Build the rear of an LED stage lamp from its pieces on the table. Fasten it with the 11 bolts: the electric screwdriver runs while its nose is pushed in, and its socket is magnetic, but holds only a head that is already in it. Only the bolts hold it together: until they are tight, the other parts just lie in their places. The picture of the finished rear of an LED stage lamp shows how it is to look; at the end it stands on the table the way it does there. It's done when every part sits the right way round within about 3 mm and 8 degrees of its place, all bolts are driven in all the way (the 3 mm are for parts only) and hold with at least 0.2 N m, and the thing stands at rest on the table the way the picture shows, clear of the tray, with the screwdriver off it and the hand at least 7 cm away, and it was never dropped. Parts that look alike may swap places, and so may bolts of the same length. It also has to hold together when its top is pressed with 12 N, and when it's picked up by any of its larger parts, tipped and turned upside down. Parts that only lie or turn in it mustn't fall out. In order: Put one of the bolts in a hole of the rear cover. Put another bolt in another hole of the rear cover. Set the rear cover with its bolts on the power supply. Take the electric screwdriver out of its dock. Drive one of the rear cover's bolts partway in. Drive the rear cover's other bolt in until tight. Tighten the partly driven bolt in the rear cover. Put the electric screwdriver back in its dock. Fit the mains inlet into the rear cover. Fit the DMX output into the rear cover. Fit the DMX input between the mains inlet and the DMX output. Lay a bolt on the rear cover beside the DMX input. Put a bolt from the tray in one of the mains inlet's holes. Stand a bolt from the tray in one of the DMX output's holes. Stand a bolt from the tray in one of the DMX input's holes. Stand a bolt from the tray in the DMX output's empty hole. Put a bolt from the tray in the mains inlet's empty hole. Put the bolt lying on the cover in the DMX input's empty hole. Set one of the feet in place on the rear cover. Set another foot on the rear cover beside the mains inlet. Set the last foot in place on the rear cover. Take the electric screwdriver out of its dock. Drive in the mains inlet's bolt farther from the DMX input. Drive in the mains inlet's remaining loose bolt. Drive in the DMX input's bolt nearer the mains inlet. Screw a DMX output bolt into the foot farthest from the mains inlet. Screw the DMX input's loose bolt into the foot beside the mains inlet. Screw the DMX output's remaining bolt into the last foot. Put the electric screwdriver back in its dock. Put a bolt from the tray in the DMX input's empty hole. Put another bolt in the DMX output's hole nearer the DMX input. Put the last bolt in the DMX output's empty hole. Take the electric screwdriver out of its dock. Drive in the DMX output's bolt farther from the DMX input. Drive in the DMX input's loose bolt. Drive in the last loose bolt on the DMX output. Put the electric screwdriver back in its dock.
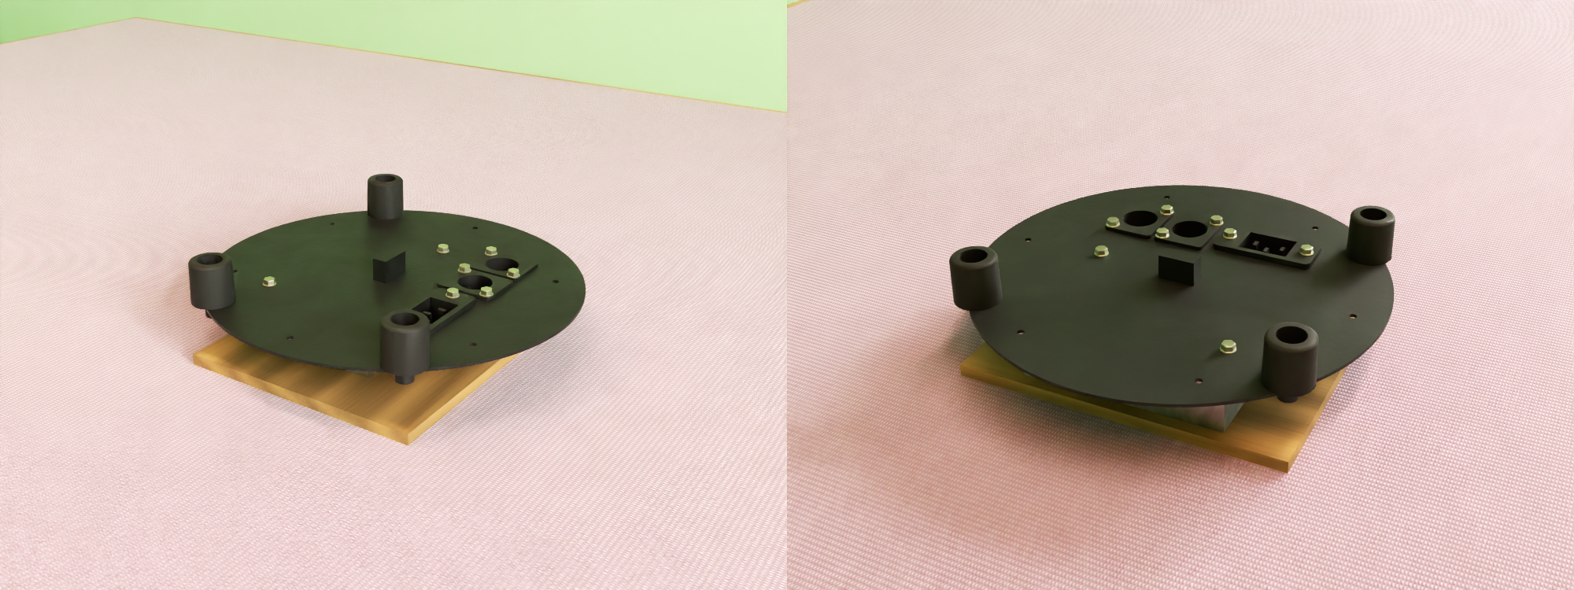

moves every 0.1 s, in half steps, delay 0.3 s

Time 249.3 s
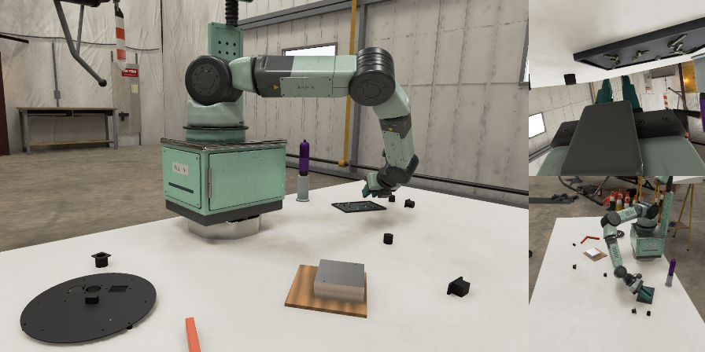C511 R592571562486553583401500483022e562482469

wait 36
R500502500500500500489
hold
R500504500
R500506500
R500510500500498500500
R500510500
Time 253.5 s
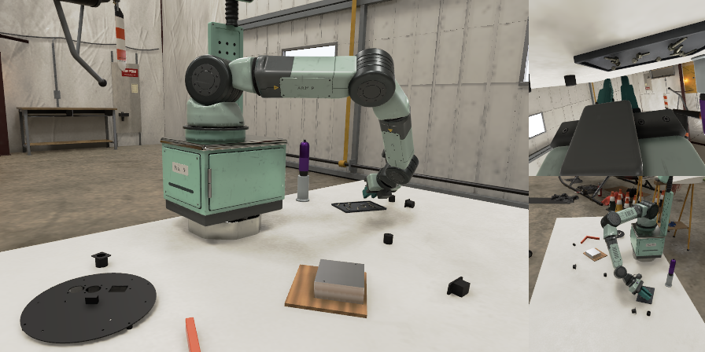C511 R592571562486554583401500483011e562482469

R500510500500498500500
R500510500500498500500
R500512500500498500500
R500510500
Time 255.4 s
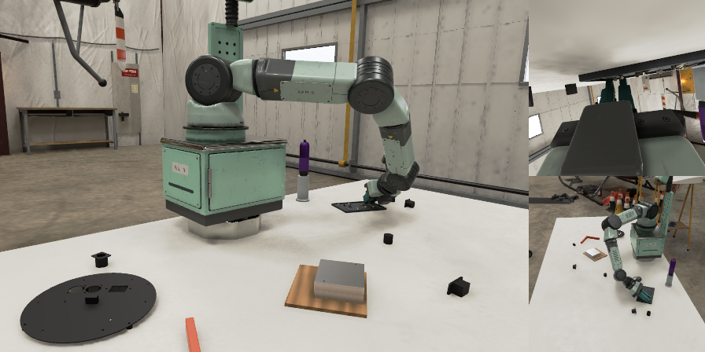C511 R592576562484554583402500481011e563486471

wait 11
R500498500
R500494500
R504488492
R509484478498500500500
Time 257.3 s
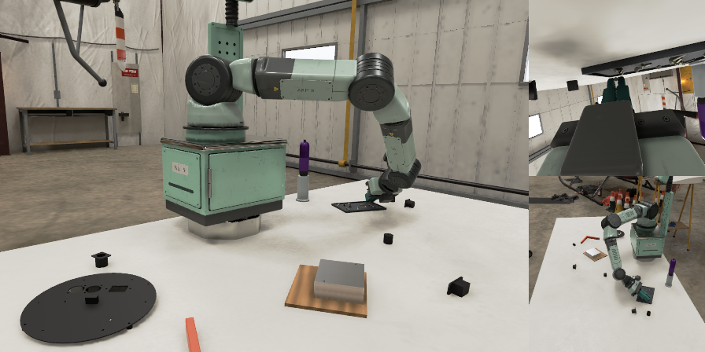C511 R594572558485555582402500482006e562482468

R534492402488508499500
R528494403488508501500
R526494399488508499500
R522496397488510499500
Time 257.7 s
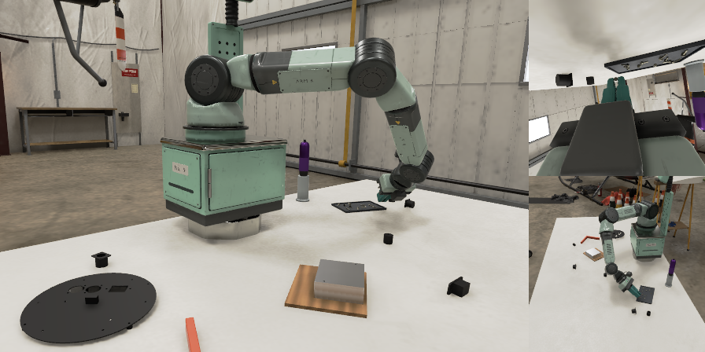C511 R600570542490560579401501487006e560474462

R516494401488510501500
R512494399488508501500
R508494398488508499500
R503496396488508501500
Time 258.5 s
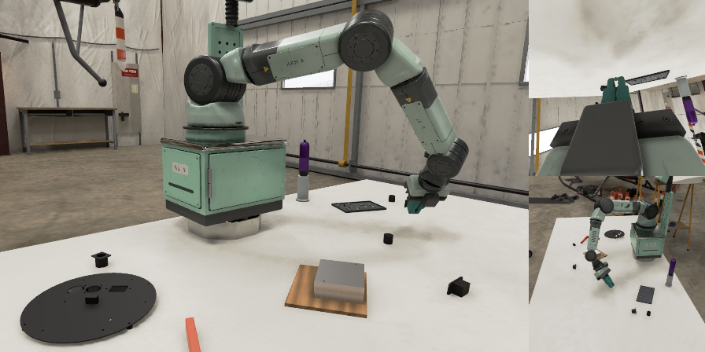C511 R607567495501574567400500501006e551463447

R482496399486508501500
R478498399486510503500
R474498401488510503500e468484465
R468498401488508503500
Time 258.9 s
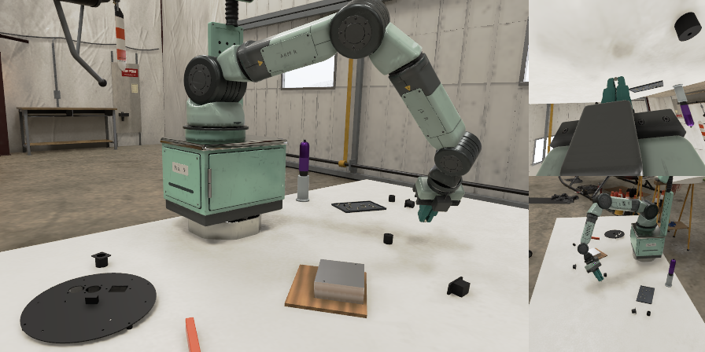C511 R604566476504579561400500507006e546458440

R464496403488508501500
R462496408488508501500
R456498406488510503500
R452498408488510503500
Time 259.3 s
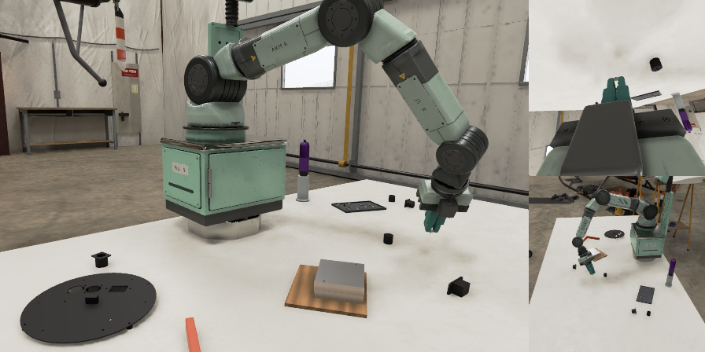C511 R598565454507585553401500514006e539454433

R446498410486510503500
R442498414486508505500
R438498415488508505500
R434500419488510505500
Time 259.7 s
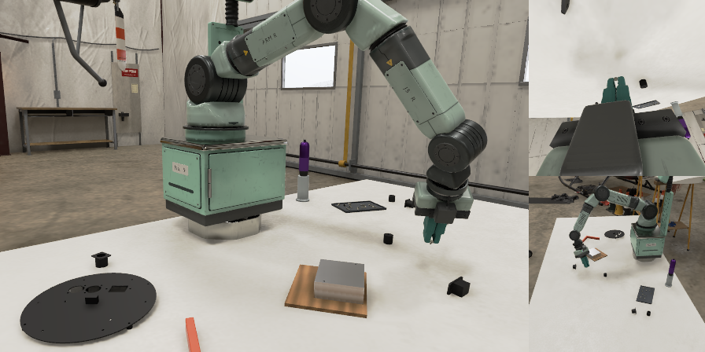C511 R588565434510589544402500521006e532450428

R430498421488510503500
R427498423488510505500
R425500429488510505500
R423500433488508505500
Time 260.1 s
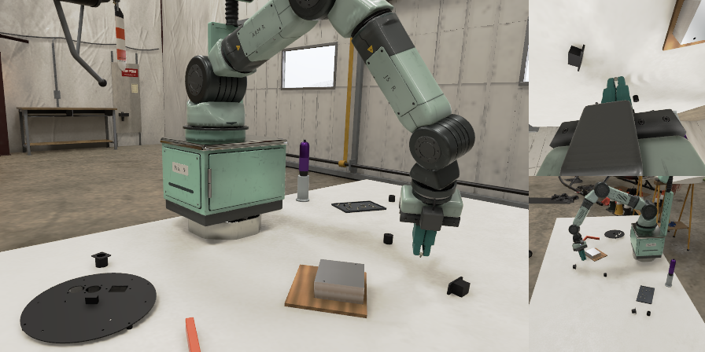C511 R575564416510593535404500528006e524446424

R419500437488508505500
R415500440486510505500
R415502444488510505500
R410502448488510507500
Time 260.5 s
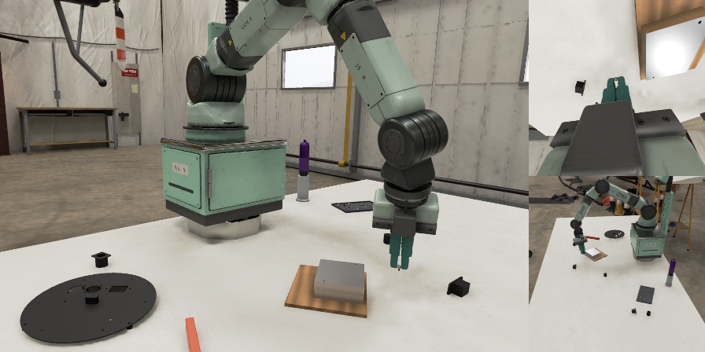C511 R558564401509596526406500534006e516442420

R410502454488508507500
R406502456488510507500
R402504460488510507500
R402504466488510507500
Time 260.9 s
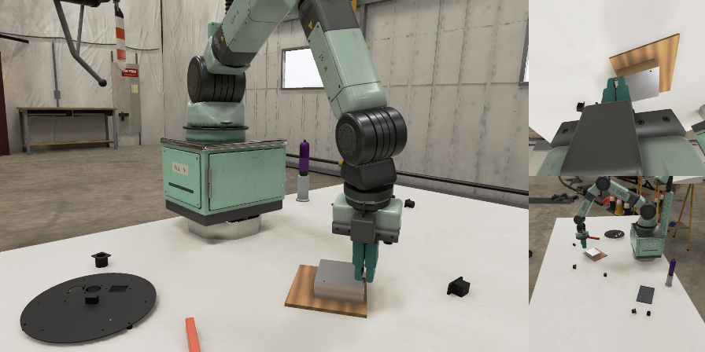C511 R539564389507598517409500541006e509439418

R401502470488510507500
R399502474488510507500
R399502478488510507500
R401504482488508507500
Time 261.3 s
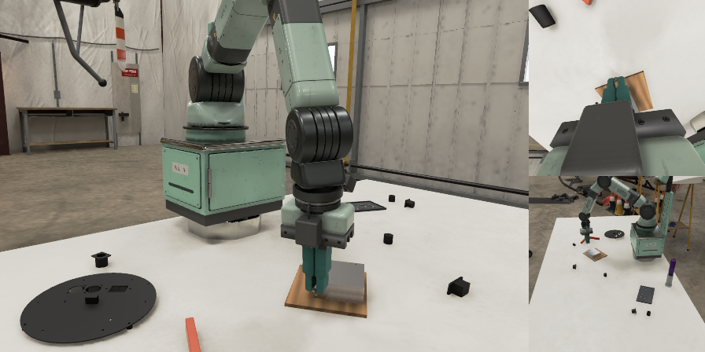C511 R518565381504600508412500548006e500436416

R395506489488510509500
R396506495490510508500
R398506498490510508500
R400506502490510508500
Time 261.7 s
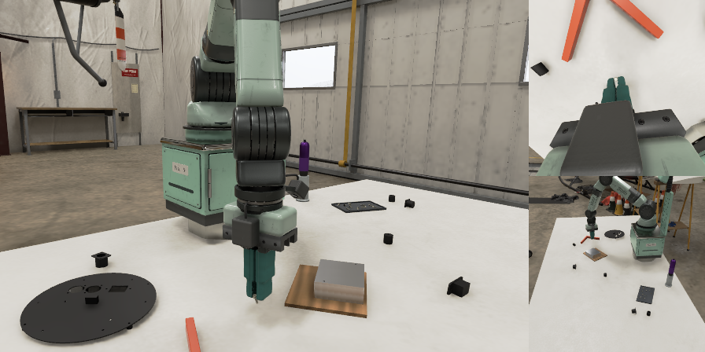C511 R493566376499600498416500555006e491435414

R396508507488510509500
R398508510488510509500
R401510514490510508500
R413512518492508508500
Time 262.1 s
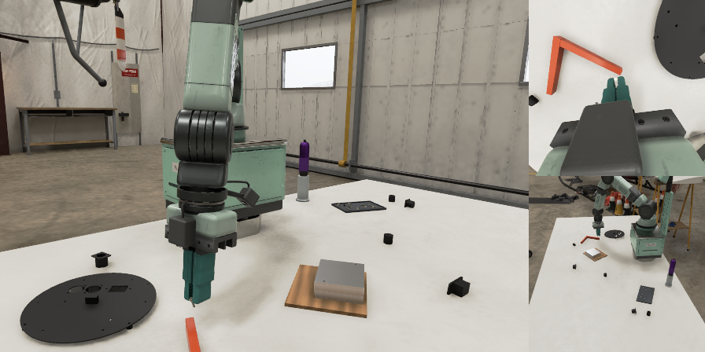C511 R474567377493599492420500560006e481434413

R429514517492506506500
R450516512494504504500
R470514507498504502500
R486512505
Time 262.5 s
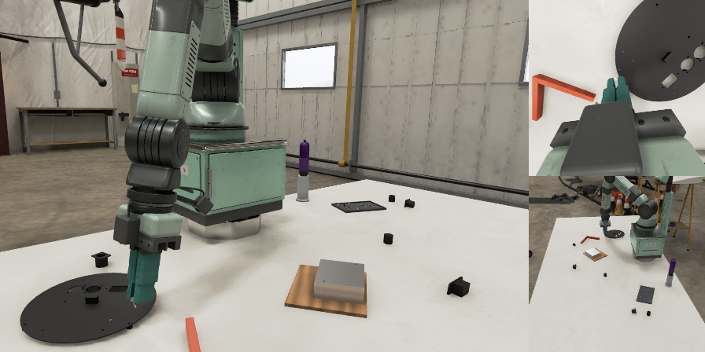C511 R452570380487598485424500566006e472435412

hold
R500504500
hold
hold
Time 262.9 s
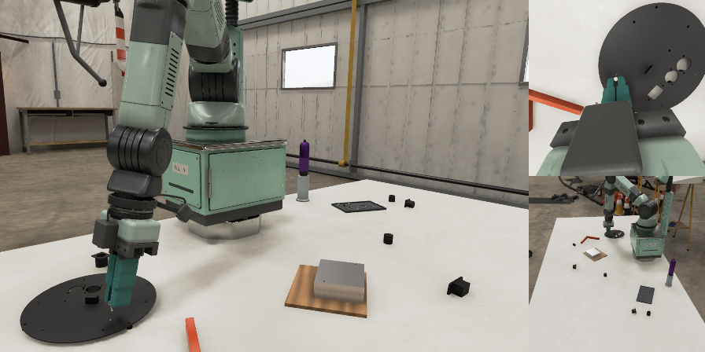C511 R448572381485598484426500567006e469437411

hold
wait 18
R500504498
R498508496
R498510496
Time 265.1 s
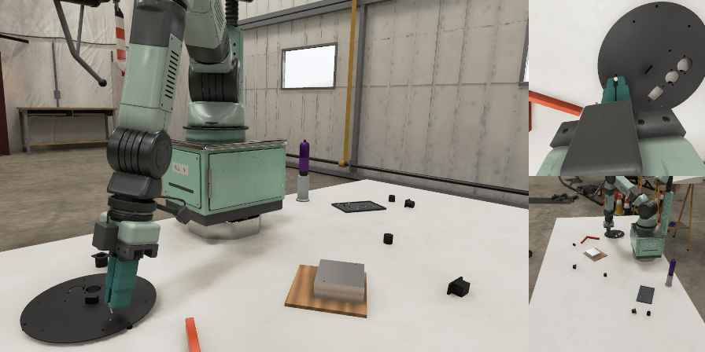C511 R448573381485598484426500567006e469437411

R498508498
R500508500
R502510502
R502510502
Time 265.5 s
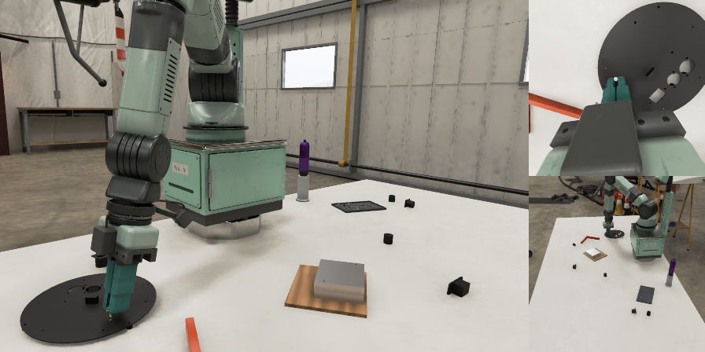C511 R448574381485598484426500567006e469439410

R502510502
hold
R502504500
hold
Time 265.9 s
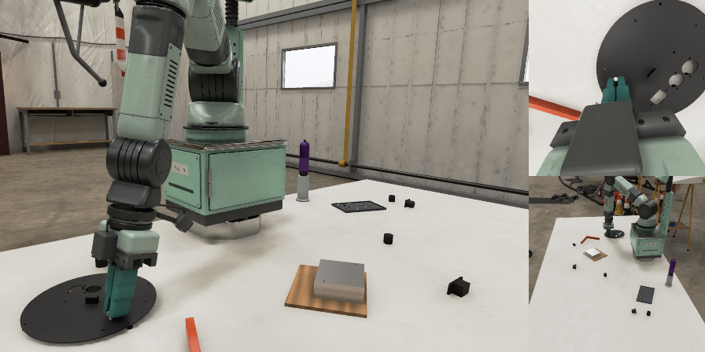C511 R448576381485598484426499567006e469440409

R502506500
hold
R500500500500500500500
hold
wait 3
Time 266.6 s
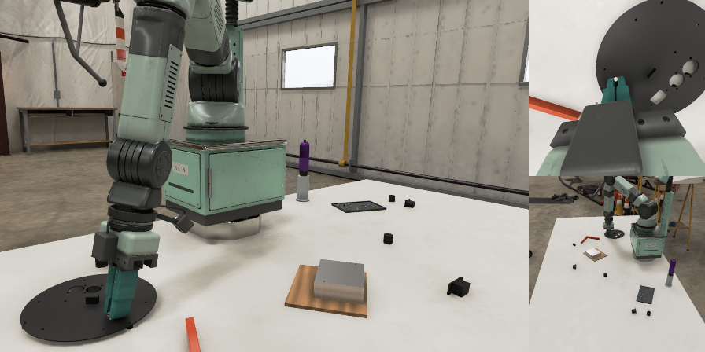C511 R448576381485598484426499567006e469440409

hold
R500500500500500500514
R500500500500500500504
hold
hold
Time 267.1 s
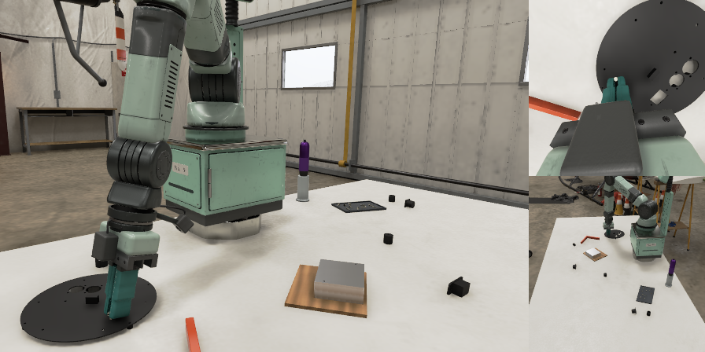C511 R448576381485598484426499567006e469440409

hold
hold
hold
hold
hold
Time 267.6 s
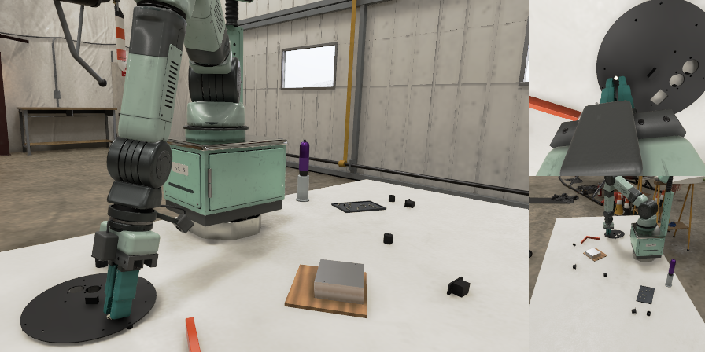C511 R448576381485598484426499567010e469440409

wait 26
R500498500
R500492500500500500512
R510482498
R524476495502498500500
R544474492504494498500
R564476489506492496500
R583480486508490496500
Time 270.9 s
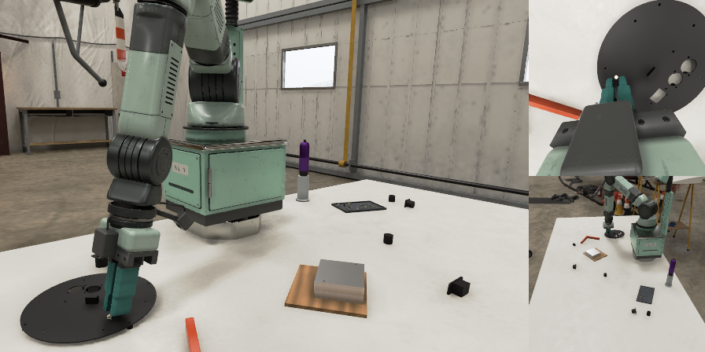C511 R449574381485598485426499567020e471438410

R597484484510490496500
R604488487510490496500
R604492495510488496500
R606492499510488496500
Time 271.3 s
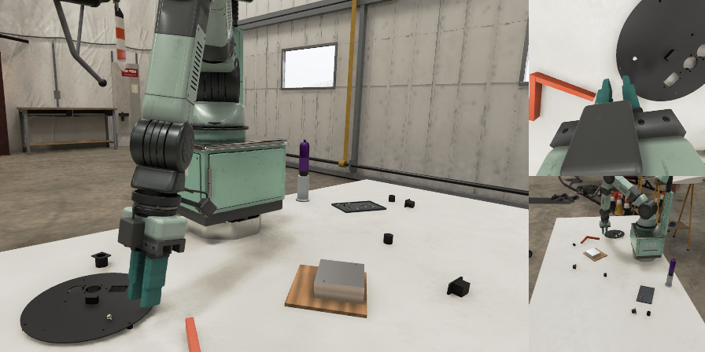C511 R464569378489599489421498562022e482435413

R604494503510488496500
R607494509510488496500
R605494513510488496500
R603494518510488496500
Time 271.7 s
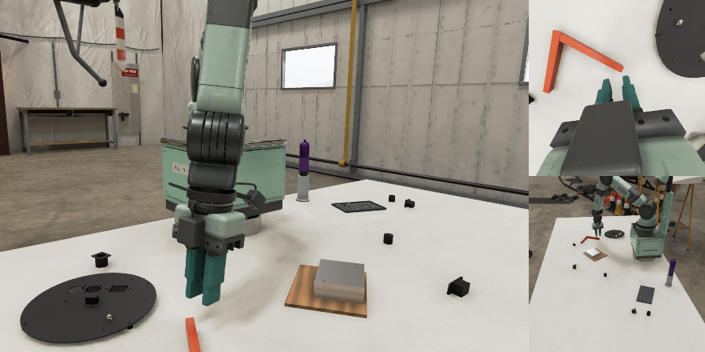C511 R487567377492600495416496555022e496435415

R603496524510488494500
R603496529510488494500
R602496534512488495500
R598496540512488495500
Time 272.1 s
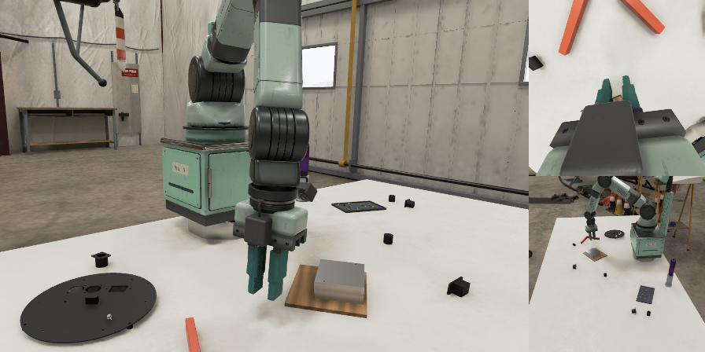C511 R509566380495600502412495547022e506436419

R592494542512488495500
R592494548512486495500
R586498552512488497500
R587498556512488497500
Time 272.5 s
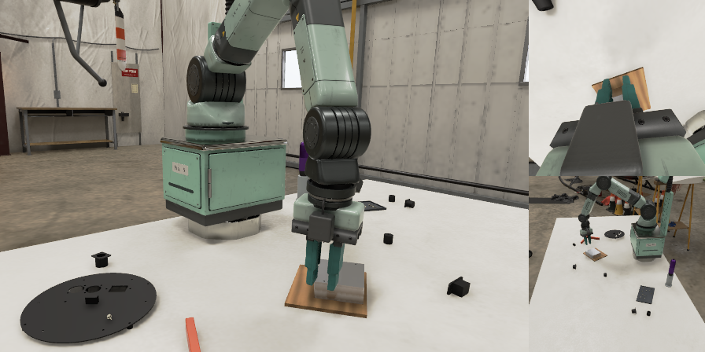C511 R531565388498600510408495538022e515437423

R587496560512486495500
R583498566512486495500
R581498571514488497500
R575498575514488497500
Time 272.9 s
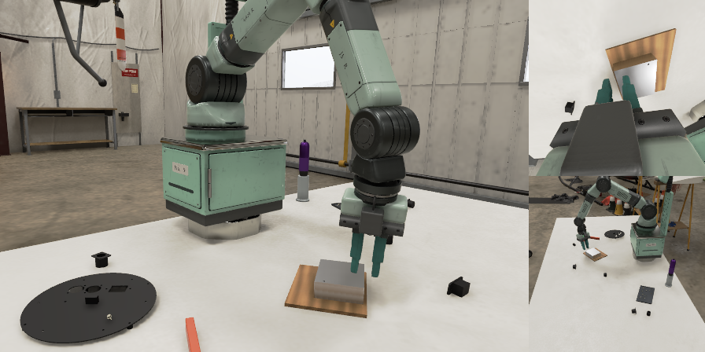C511 R550564400499598518404494529022e524440427

R573498577514486497500
R567500577512486497500e527516515
R568500583514486497500
R560500583514486497500
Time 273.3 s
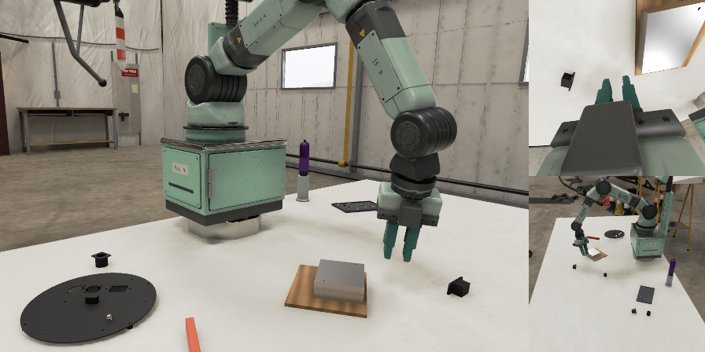C511 R567563415499596527402494519022e531442432

R556500590514486497500
R550500592514486499500
R546500594514486499500
R544500596516486499500
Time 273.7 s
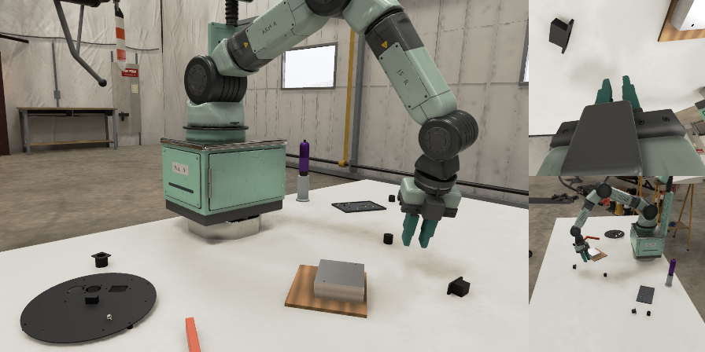C511 R581564433497593537400494507022e538446436

R540500594516486499500
R534500597514484499500
R528502601514484499500
R527502603516484501500
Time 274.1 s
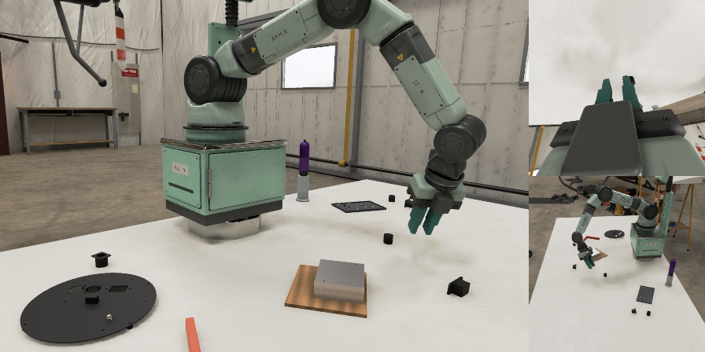C511 R591563453493588546400494496022e544451442

R521502603516484501500
R517500605516484501500
R511502606516484501500
R507504604514486501500
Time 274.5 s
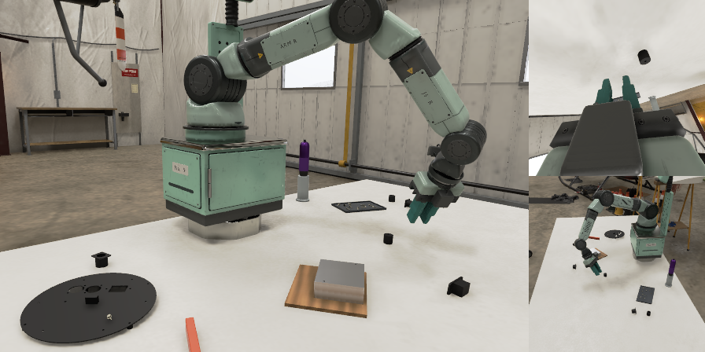C511 R597564475486583554402494483022e550456449

R501504604516484503500
R495504604516484503500
R488506603514484503500
R485506607516484503500
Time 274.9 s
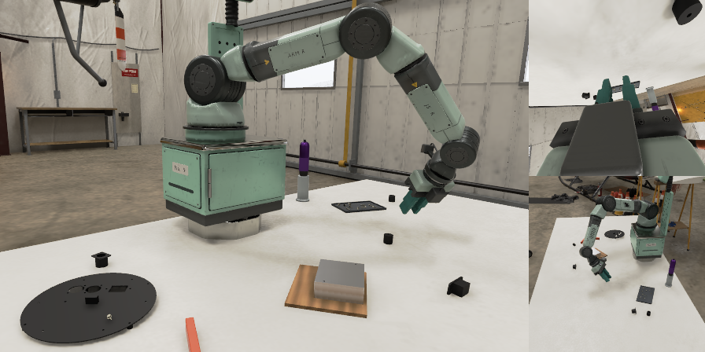C511 R599564498478576561404495472022e556461457

R480506601516484503500
R474506599516484505500
R470506599516482505500
R468508595514482505500
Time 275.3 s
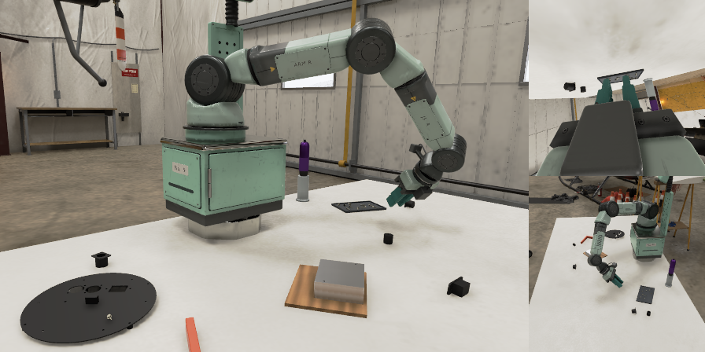C511 R596566520468568566409497460022e560468466

R464510594514484505500
R467512580512486503500
R475514563510490504500
R484514541506494504500
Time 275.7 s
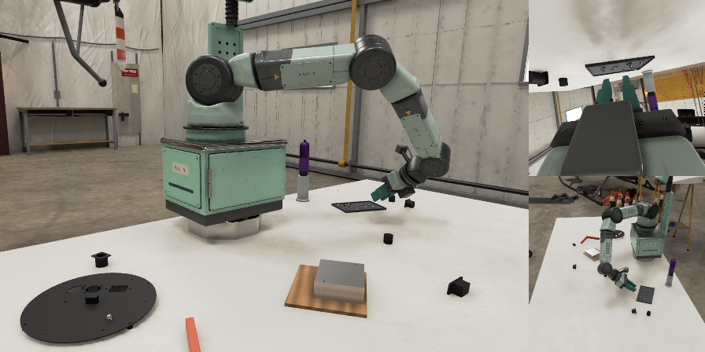C511 R589568543456558568416499446022e563476476

R493512518
R496508508502498500500
hold
hold
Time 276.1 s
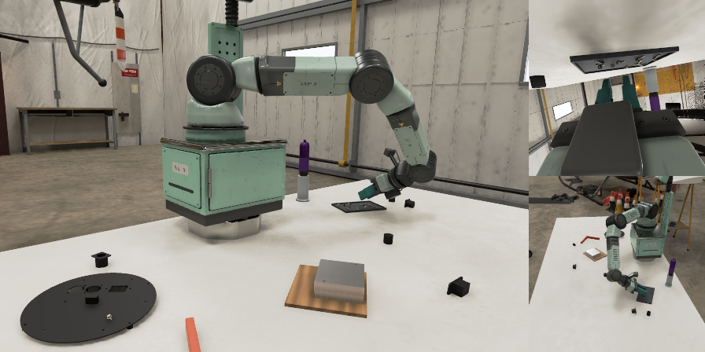C511 R585570553451554568419499442022e564481482

hold
hold
hold
hold
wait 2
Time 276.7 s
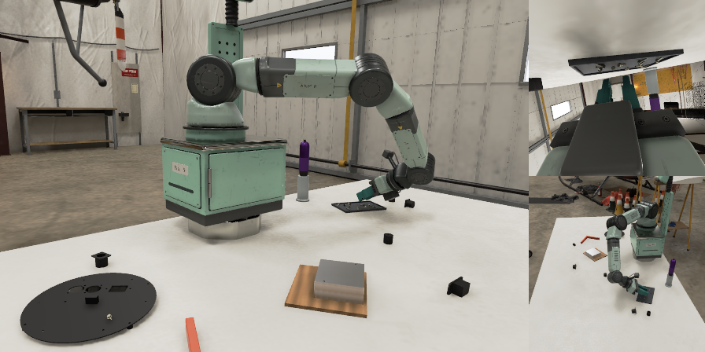C511 R584571553450553569419500441022e564482482

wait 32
R500500500500500500489
R500502500
R500506500
R500510500
R502510500500498500500
R502510500
R502510500
R500510500
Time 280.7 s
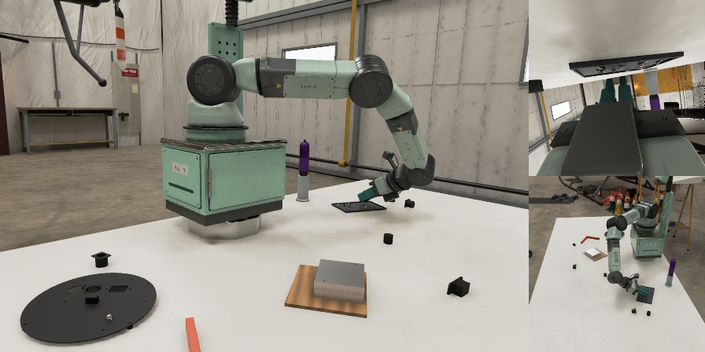C511 R584572553450553568419500441011e564484483

R500510500
R502508500
R502506500
R500506500
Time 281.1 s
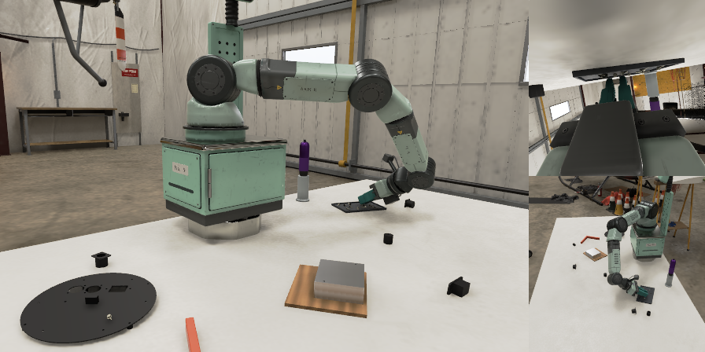C511 R585574553450553568420500441011e564486483

hold
R500500500
hold
hold
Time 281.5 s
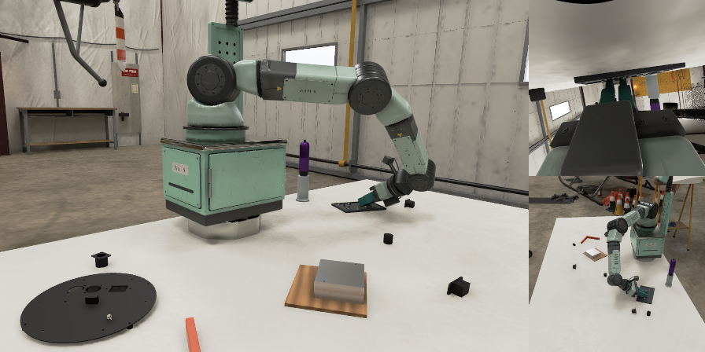C511 R585576553450553568420500441011e564487483

hold
hold
hold
hold
hold
R500500500500500500489
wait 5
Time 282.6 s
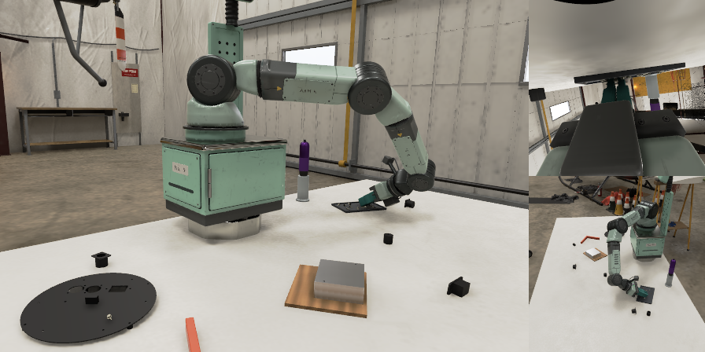C511 R585576553450553568420500441006e564487483

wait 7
R500498500
R500492498
R504488490498502498500
R511484475496504498500
R520482453496506498500
R527482433494510496500
R532484417492514494500
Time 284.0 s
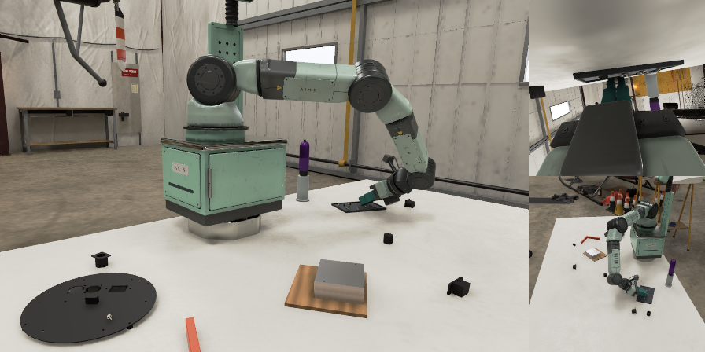C511 R585574552451554568419500441006e564483482

R534488406490516494500
R532492401490516494500
R528494399490514494500
R522494397488514495500
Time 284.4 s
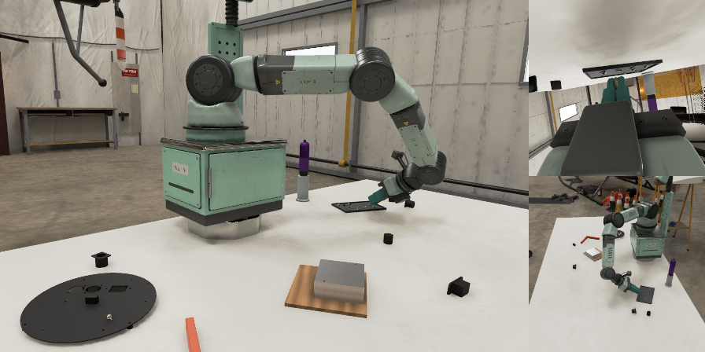C511 R592570537459559569414500449006e563476471

R517494395488516495500
R513492395488516495500
R509494393488516497500
R501494394488516497500
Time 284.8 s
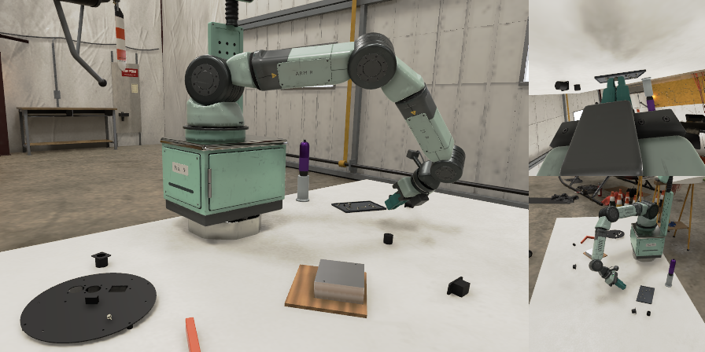C511 R597569515469566568409500459006e559470460

R497494394488516497500
R491494394488516497500
R487494394488516497500
R481496395488516499500
